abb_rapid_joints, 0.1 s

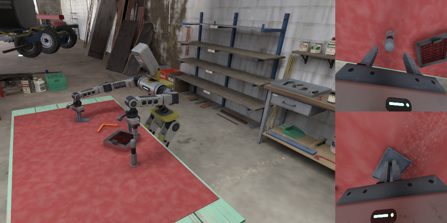R joints 73 37 -71 46 -105 86 -12, 577 -372 24, 0 0 -100, 32 -95 0, 8. L joints 119 57 -116 67 -76 95 0, 494 451 225, 0 0 -100, -10 -99 0, 70. Torso joints 332. Base. Camera 1048 1488 894, -57 -72 -40, -79 61 3
T_ROB_R: MoveAbsJ [72.6,37.3,-71.2,45.6,-105.3,85.8,-12.1], vmax, fine, tool0;
T_ROB_R: g_MoveTo 8.3;
T_ROB_L: MoveAbsJ [118.9,57.5,-115.7,66.5,-75.7,95.3,0.5], vmax, fine, tool0;
T_ROB_L: g_MoveTo 70.2;
Set_torso [332.2];
Set_base [0.0,0.0,0.0];

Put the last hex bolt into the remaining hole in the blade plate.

T_ROB_R: MoveAbsJ [71.6,39.7,-71.0,48.8,-104.9,85.8,-11.5], vmax, fine, tool0;
T_ROB_R: g_MoveTo 0.2;
